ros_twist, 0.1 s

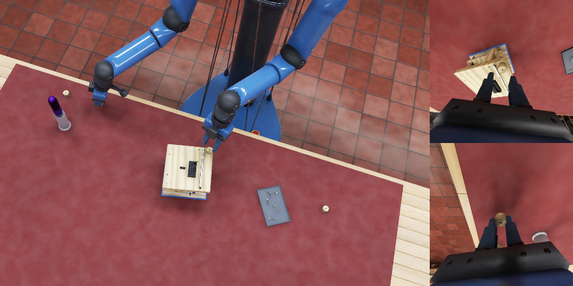R 417 -520 41, 7 -23 -97, 98 22 2, 22. L 516 -28 182, 32 -9 -94, 29 96 0, 33. Base. Camera 1170 51 1660, -41 -4 -91, -29 95 9

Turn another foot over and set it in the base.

right_twist: {linear: {x: 0.013, y: 0.166, z: 0.073}, angular: {x: 0.77, y: -0.28, z: -0.08}}
right_gripper: {position: 0.012}
left_twist: {linear: {x: 0.000, y: 0.000, z: 0.000}, angular: {x: 0.00, y: 0.00, z: 0.00}}
left_gripper: {position: 0.033}
cmd_vel: {linear: {x: 0.000, y: 0.000}, angular: {z: 0.00}}
